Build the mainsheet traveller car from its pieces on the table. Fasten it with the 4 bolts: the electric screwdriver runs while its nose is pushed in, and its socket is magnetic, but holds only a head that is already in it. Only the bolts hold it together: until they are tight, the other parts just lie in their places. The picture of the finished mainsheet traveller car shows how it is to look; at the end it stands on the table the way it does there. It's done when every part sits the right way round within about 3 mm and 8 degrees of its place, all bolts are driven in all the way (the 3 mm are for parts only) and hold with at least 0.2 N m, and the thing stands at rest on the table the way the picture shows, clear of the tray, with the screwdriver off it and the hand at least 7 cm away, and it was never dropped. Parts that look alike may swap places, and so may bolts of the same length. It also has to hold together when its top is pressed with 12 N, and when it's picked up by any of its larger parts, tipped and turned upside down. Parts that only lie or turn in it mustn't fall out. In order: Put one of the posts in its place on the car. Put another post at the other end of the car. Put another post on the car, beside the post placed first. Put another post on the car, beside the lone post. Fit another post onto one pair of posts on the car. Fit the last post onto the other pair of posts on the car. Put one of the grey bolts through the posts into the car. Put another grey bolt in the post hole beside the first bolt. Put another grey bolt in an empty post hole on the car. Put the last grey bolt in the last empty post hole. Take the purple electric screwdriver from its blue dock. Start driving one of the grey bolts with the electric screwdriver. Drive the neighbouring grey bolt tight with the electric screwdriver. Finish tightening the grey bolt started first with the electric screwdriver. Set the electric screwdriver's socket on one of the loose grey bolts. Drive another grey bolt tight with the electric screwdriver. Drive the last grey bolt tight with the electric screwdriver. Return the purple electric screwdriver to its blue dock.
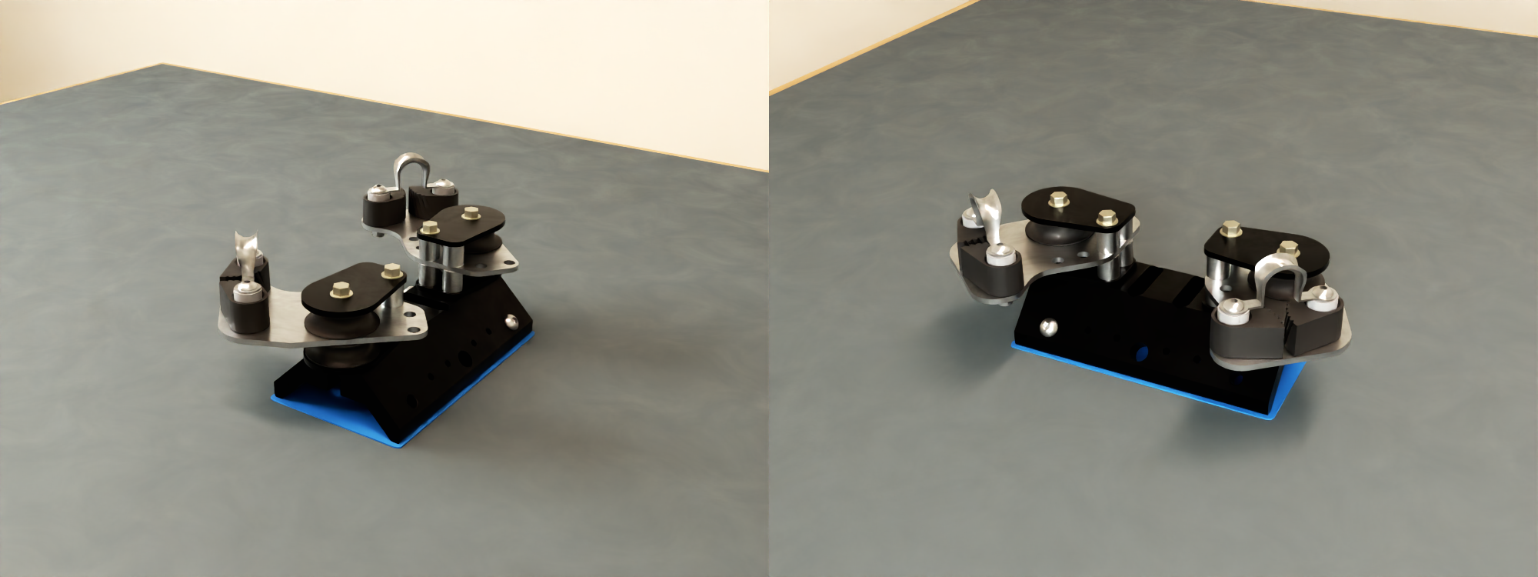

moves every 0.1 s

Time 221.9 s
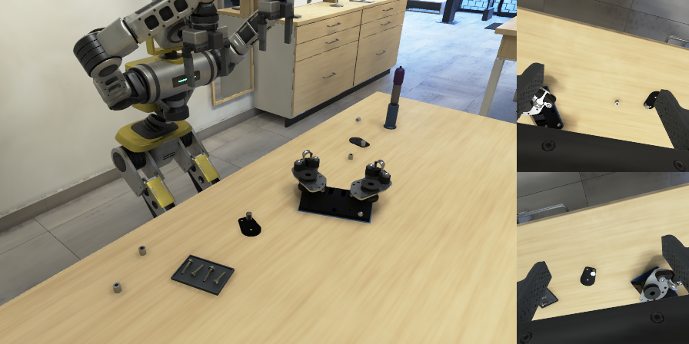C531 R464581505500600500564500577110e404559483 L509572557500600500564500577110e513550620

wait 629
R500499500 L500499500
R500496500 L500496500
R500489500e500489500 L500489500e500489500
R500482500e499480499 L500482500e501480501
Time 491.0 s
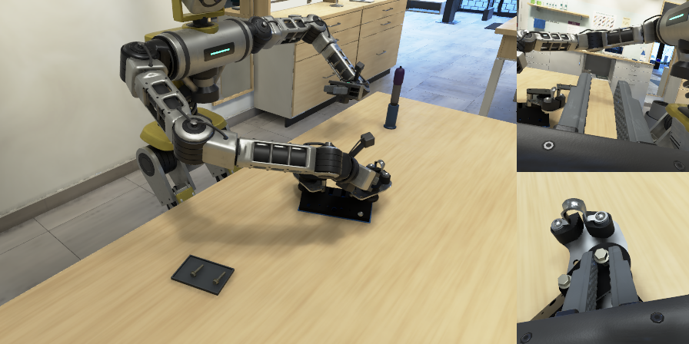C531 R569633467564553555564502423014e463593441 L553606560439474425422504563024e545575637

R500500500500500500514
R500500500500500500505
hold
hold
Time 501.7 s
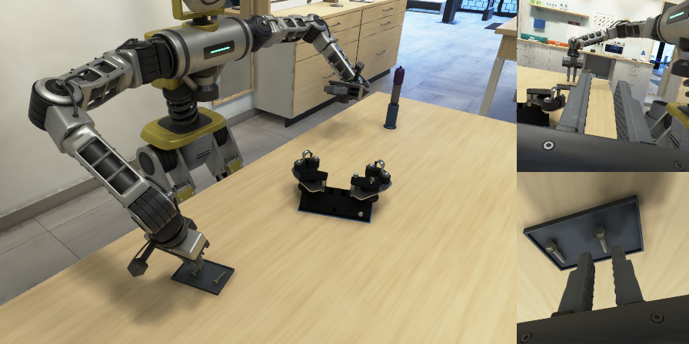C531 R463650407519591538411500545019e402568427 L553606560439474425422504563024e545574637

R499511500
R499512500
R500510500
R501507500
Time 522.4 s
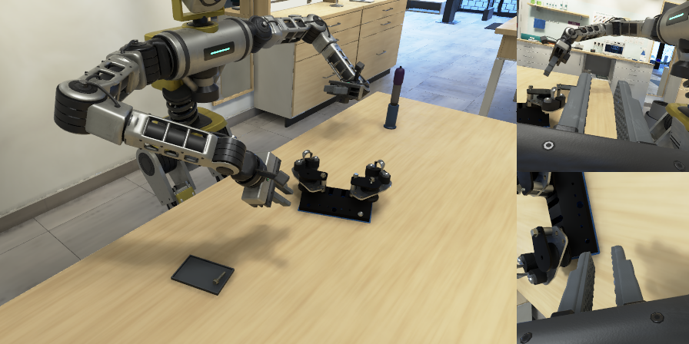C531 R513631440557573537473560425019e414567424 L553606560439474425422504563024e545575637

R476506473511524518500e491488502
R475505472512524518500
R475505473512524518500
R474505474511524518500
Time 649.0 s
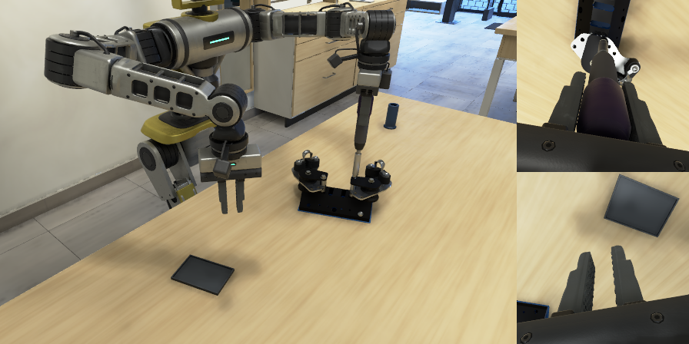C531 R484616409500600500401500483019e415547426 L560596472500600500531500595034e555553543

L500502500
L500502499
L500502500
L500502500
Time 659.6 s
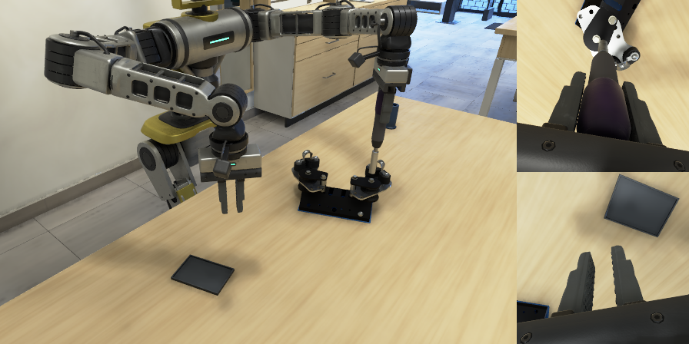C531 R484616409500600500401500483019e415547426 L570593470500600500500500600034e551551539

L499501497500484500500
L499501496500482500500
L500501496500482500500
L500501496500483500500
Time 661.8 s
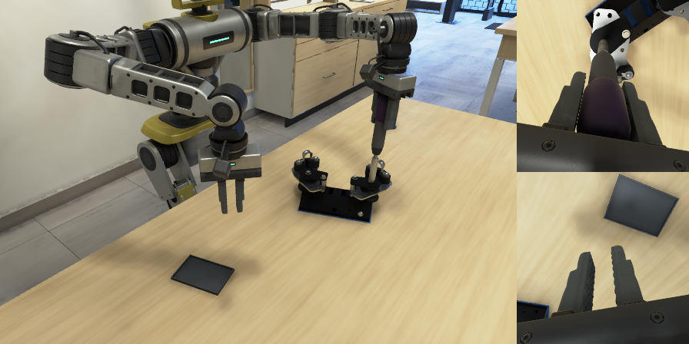C531 R484616410500600500401500483019e415547426 L569596467500600500456500590034e548552535

L500504500
L499505500
L499505500
L499505500
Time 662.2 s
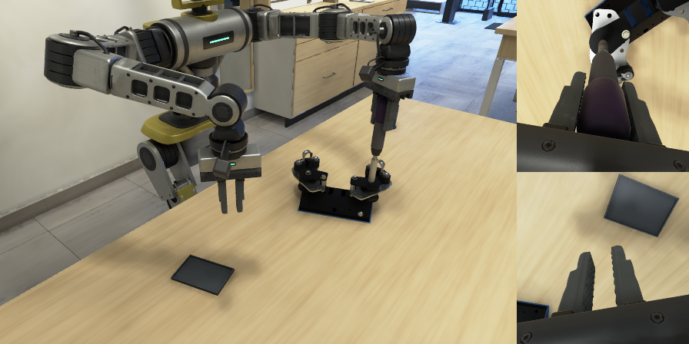C531 R484616410500600500401500483019e415547426 L569597467500600500456500590034e548553535

L500502499
L500503500
L500504499
L500504500
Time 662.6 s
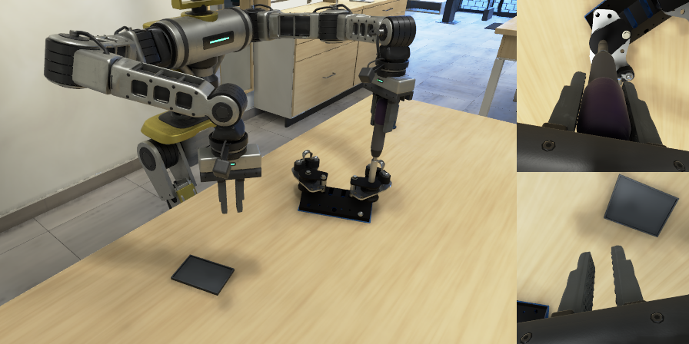C531 R484616410500600500401500483019e415547426 L569598467500600500456500590034e548553535

L500504500
L500505500
hold
L500505500
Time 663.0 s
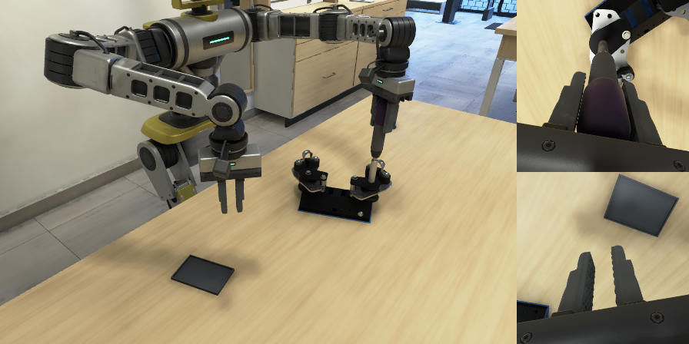C531 R484616410500600500401500483019e415547426 L569598467500600500456500590034e549553535

hold
L501505499
L501506499
hold
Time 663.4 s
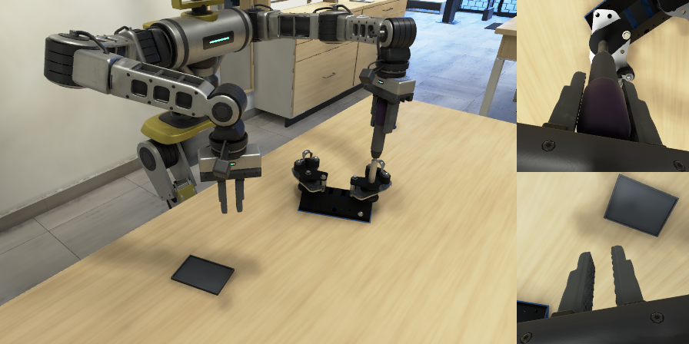C531 R484616410500600500401500483019e415547426 L569598467500600500456500590034e548553535

L500506500
hold
L500506500
L500506499
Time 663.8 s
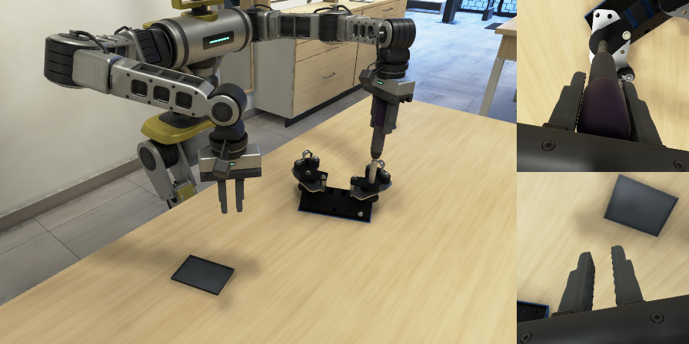C531 R484616410500600500401500483019e415547426 L569599467500600500456500590034e549553536

L500506499
L500506499
L500507499
hold
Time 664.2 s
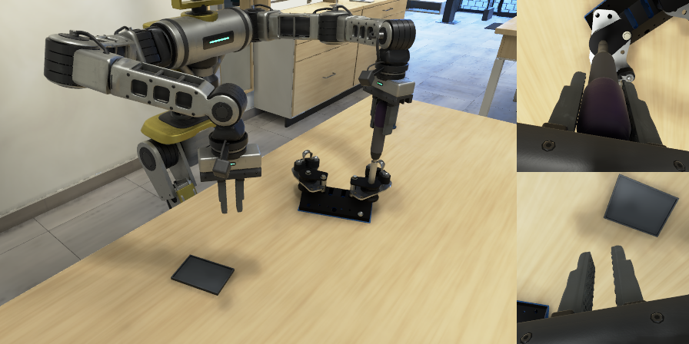C531 R484616410500600500401500483019e415547426 L569599467500600500456500590034e548554535

hold
hold
L500506499
hold
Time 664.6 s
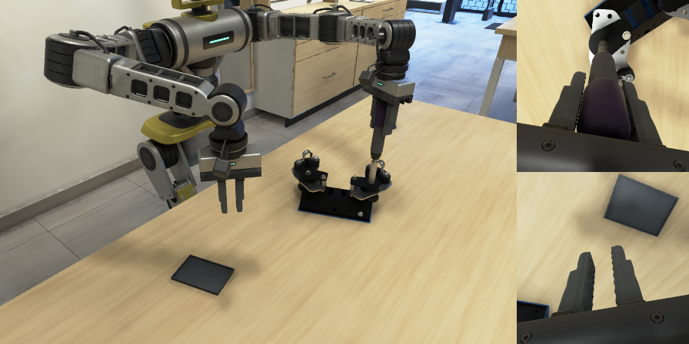C531 R484616410500600500401500483019e415547426 L569599467500600500456500590034e548554535

hold
hold
hold
hold
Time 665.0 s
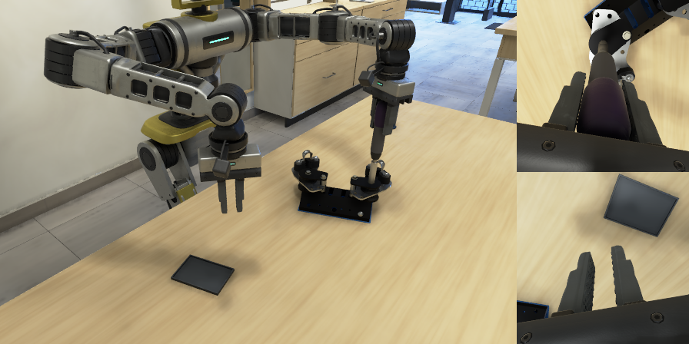C531 R484616410500600500401500483019e415547426 L569599467500600500456500590034e548554535

hold
hold
hold
hold
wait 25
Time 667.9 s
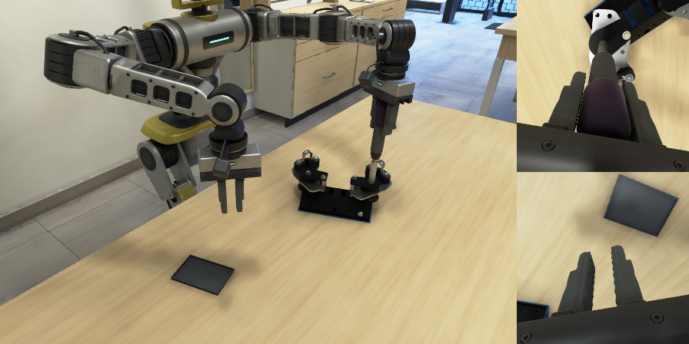C531 R484616410500600500401500483019e415547426 L569599467500600500456500590034e548554535

hold
hold
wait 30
L500504499
L500501499
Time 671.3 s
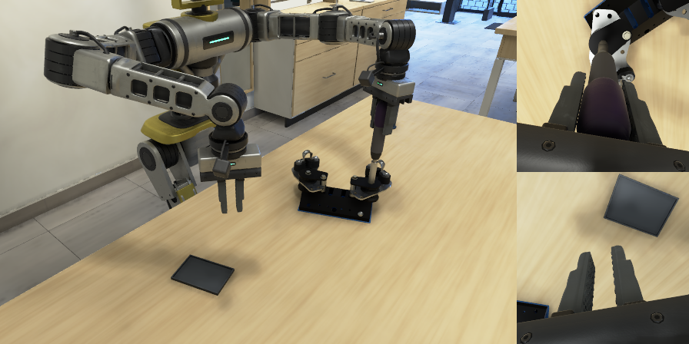C531 R484616410500600500401500483019e415547426 L569599467500600500456500590034e548554535

L500497500
L500493500
L500488499
L500481499
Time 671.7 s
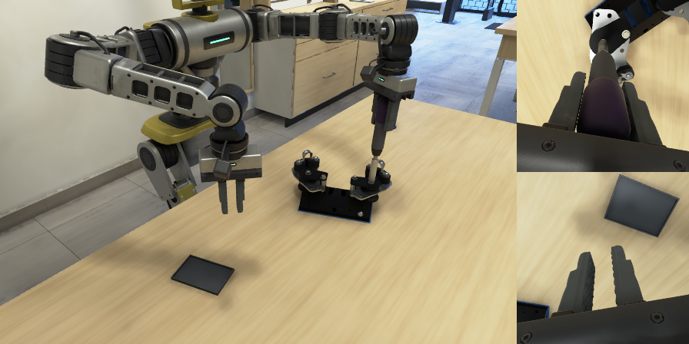C531 R484616409500600500401500483019e415547426 L569595467499600500456500590034e548552535

L503475504499501500500
L510470513
L519471524500502500500
L528482534500503500500
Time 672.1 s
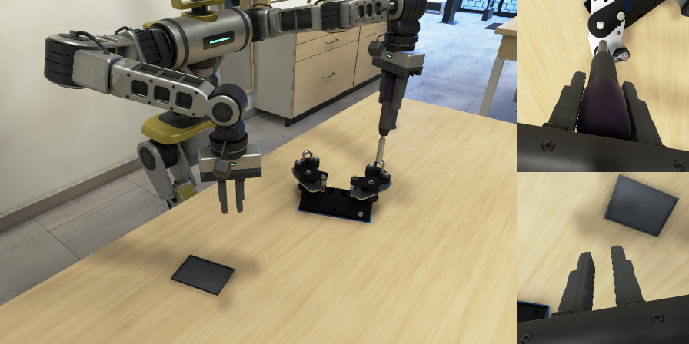C531 R484616409500600500401500483019e415547426 L575584474500600500459500591034e550547539

L533492540500504500500
L535498543500504500500
L533499543500504500500
L532499543500504500500
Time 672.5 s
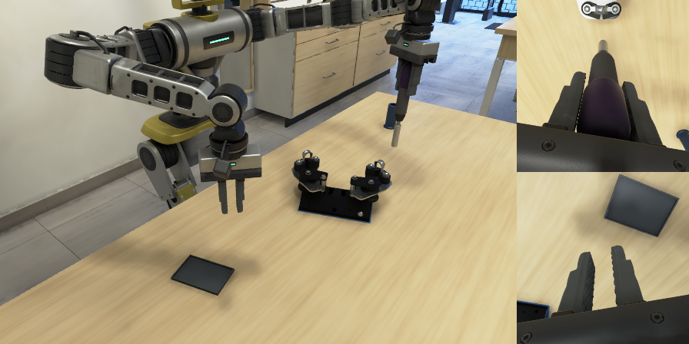C531 R484616409500600500401500483019e415547426 L589584492500600499464501593034e559547554

L532499543500504500500
L531499544501504500500
L528499545501504500500
L526498545500503500500
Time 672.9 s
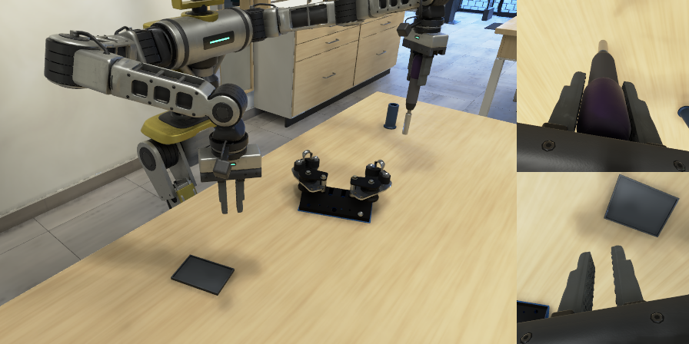C531 R484616409500600500401500483019e415547426 L602584511500600500470500595034e564548568

L524497546500503500500
L522497547500504500500
L519497549500504500500
L516498551500504500500
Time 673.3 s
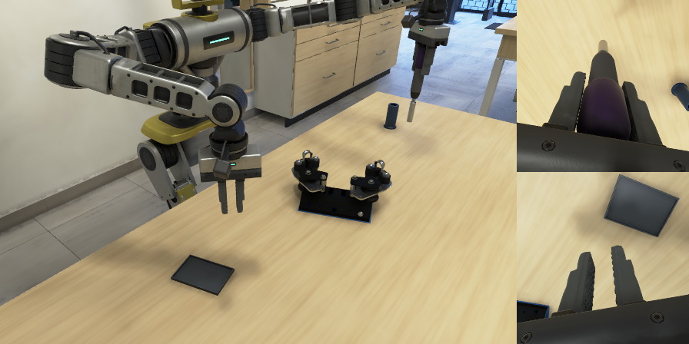C531 R484616409500600500401500483019e415547426 L611583532500600499475501597034e566549583

L514498553500503500500
L513498553500503500500
L511497553500503500500
L508497554501504500500
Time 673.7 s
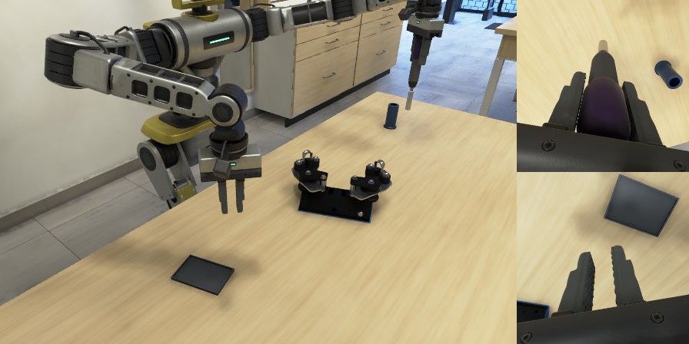C531 R484616409500600500401500483019e415547426 L616582555500600499480501598034e565550599

L506498554501503500500
L506499553500503500500
L506499553500503500500
L505497553500503500500
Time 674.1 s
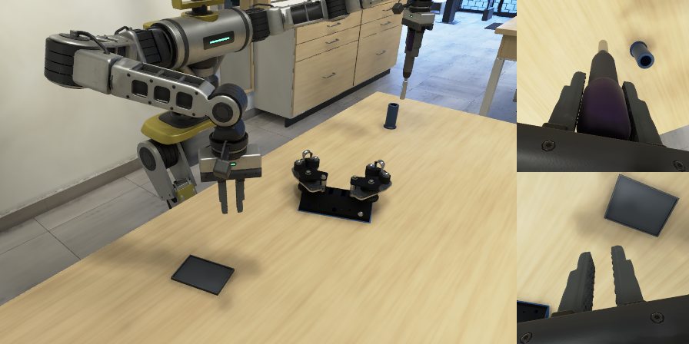C531 R484616409500600500401500483019e415547426 L619582578500600499485501599034e561552612

L505498551500503500500
L506502549500503500500
L506510543500503500500
L505519535
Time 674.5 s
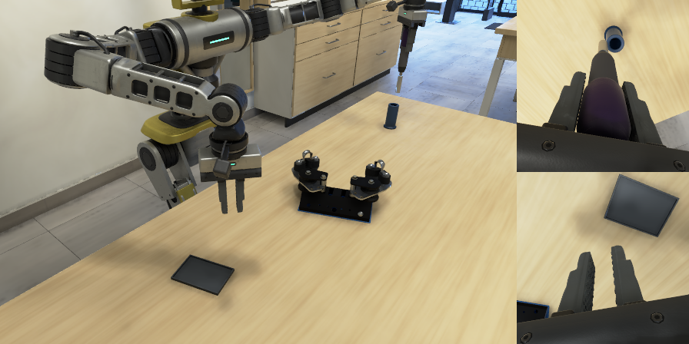C531 R484616410500600500401500483019e415547426 L621585598500600499489501599034e557553621

L502525524501501500500
L500526513
L500524505
L500523501
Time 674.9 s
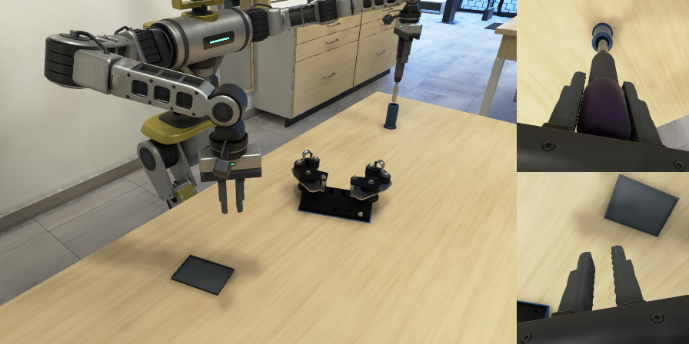C531 R484616409500600500401500483019e415547426 L622596603500600500490500599034e555557625

L500523500
L499523500
L499523500
L500523500
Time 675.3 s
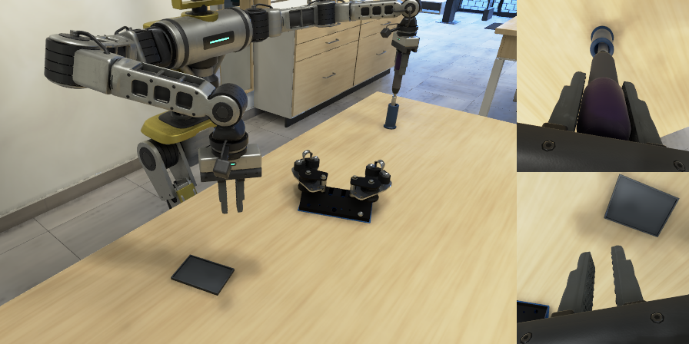C531 R484616409500600500401500483019e415547426 L621607603500600500490500599034e554560627

L500524500
L500524500
L499522500
L500517500
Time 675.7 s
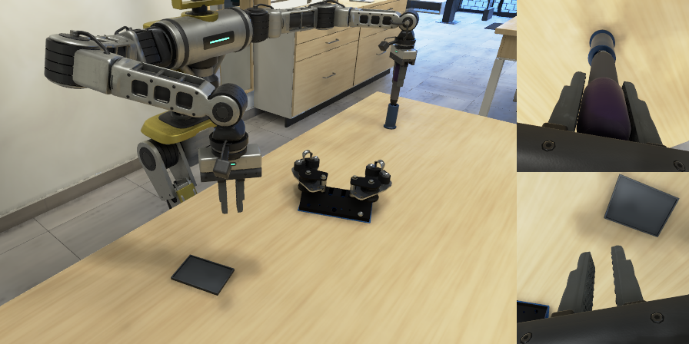C531 R484616409500600500401500483019e415547426 L621617603500600500490500599034e554562628

L500511500
hold
hold
hold
hold
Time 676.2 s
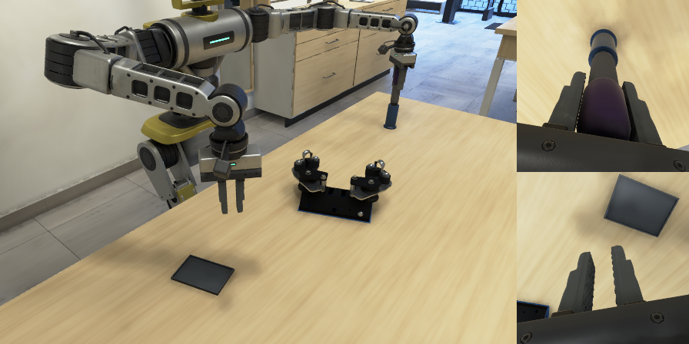C531 R484616409500600500401500483019e415547426 L622619603501600499490501599034e553562628

L498500501500500501528
hold
L499500500
hold
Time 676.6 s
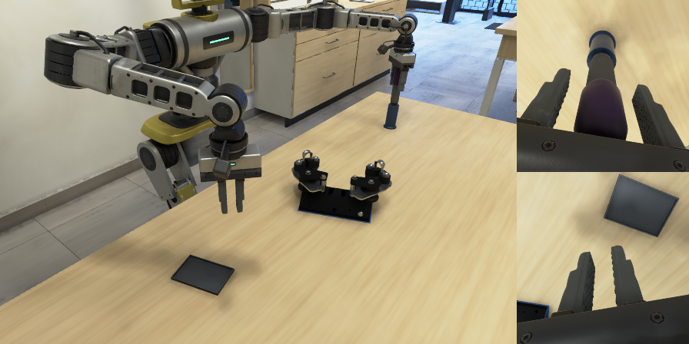C531 R484616409500600500401500483019e415547426 L621619603501600499490501599062e553562628

hold
L500496500
L500490500
L500481499
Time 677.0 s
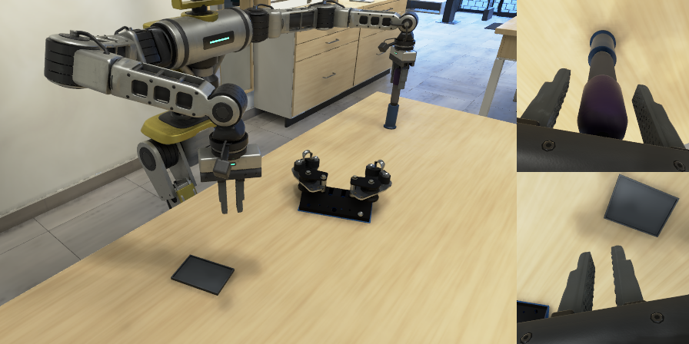C531 R484616409500600500401500483019e415547426 L621616603500600499490501599062e553562628

L499473499
L499468499
L500466499
L501467500
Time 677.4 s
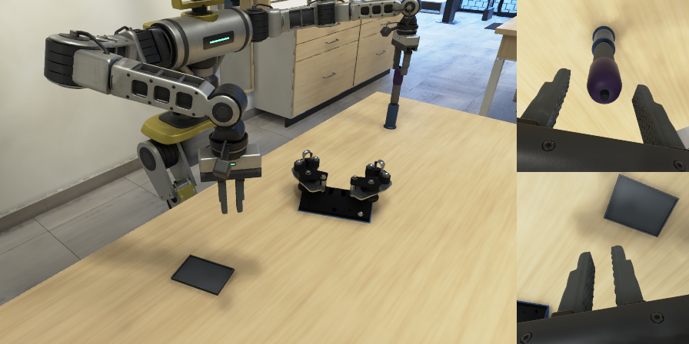C531 R484616409500600500401500483019e415547426 L621603602501600499490501599062e554560627

L500469501
L499476501
L499484500e501492498
L500492500
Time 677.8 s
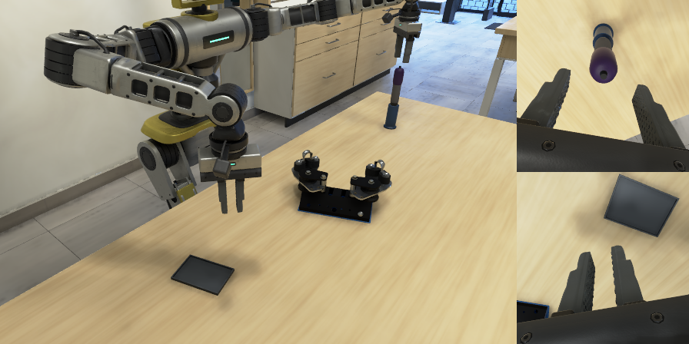C531 R484616409500600500401500483019e415547426 L621593603500600499490501599062e555557626

hold
hold
hold
hold
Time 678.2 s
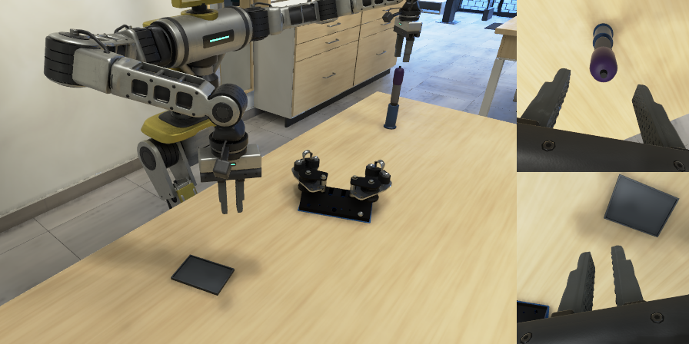C531 R484616409500600500401500483019e415546426 L621593603500600499490501599062e555556626

hold
hold
hold
hold
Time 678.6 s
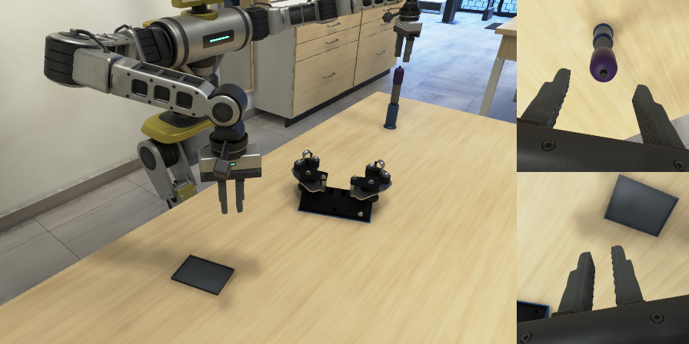C531 R484616409500600500401500483019e415546426 L621593603500600499490501599062e555556626

done
